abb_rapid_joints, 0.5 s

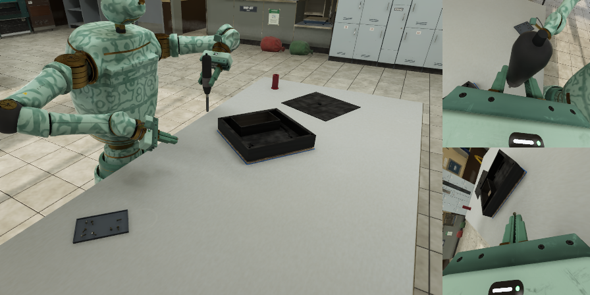R joints 88 74 -103 136 39 -19 -99, 455 -148 877, 50 72 -48, 46 -69 -56, 2. L joints 103 39 -74 105 134 -69 -8, 500 13 1056, 0 -78 -63, -100 0 0, 35. Torso joints 224. Base. Camera 1085 -910 1407, -43 75 -50, 87 49 0
T_ROB_R: MoveAbsJ [88.1,74.4,-102.6,135.6,38.9,-18.7,-99.2], vmax, fine, tool0;
T_ROB_R: g_MoveTo 1.6;
T_ROB_L: MoveAbsJ [103.0,39.1,-73.7,105.2,134.2,-69.3,-7.6], vmax, fine, tool0;
T_ROB_L: g_MoveTo 34.8;
Set_torso [223.8];
Set_base [0.0,0.0,0.0];

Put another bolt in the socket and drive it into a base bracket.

T_ROB_R: MoveAbsJ [67.4,60.0,-86.2,135.5,-5.6,-25.9,-95.0], vmax, fine, tool0;
T_ROB_R: g_MoveTo 0.0;
T_ROB_L: MoveAbsJ [103.8,39.2,-73.5,105.3,134.7,-69.6,-7.1], vmax, fine, tool0;
T_ROB_L: g_MoveTo 0.0;
Set_torso [219.7];
Set_base [-0.1,-0.2,0.0];
